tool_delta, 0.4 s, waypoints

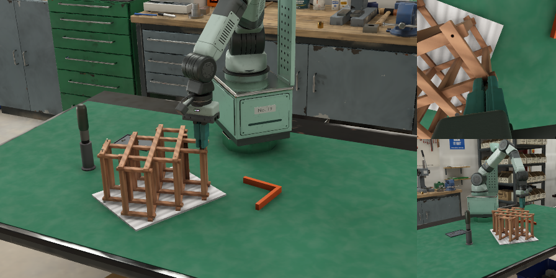R -43 708 1617, 0 100 -1, 92 0 -40, 6. Camera 896, -1 40 92, 100 3 0

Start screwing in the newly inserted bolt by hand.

R500499500501500500494
